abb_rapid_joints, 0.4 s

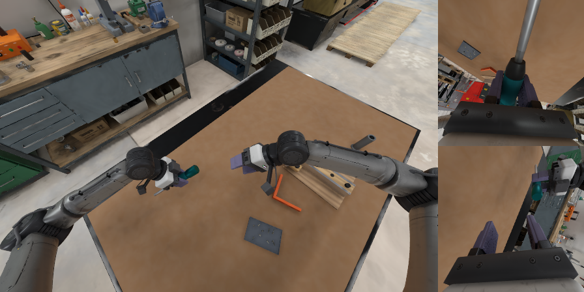R joints 73 49 -82 123 94 -49 67, 419 -72 282, -1 71 -70, 0 70 71, 56. L joints 38 48 -49 126 76 -79 -8, 398 142 203, 1 -51 -86, 94 28 -16, 29. Torso joints 376. Base. Head 0 60. Camera 227 0 749, 50 0 -87, 0 -100 0
T_ROB_R: MoveAbsJ [73.0,49.3,-82.1,123.3,94.5,-49.1,67.1], vmax, fine, tool0;
T_ROB_R: g_MoveTo 55.6;
T_ROB_L: MoveAbsJ [38.2,47.6,-49.1,125.6,75.9,-79.2,-8.4], vmax, fine, tool0;
T_ROB_L: g_MoveTo 29.4;
Set_torso [376.2];
Set_base [0.0,0.0,0.0];
Set_head [0.1,59.9];

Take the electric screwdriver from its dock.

T_ROB_R: MoveAbsJ [72.9,49.1,-82.3,123.3,93.9,-48.9,67.3], vmax, fine, tool0;
T_ROB_L: MoveAbsJ [39.0,37.0,-52.1,121.5,72.7,-73.8,-17.1], vmax, fine, tool0;
T_ROB_L: g_MoveTo 0.1;
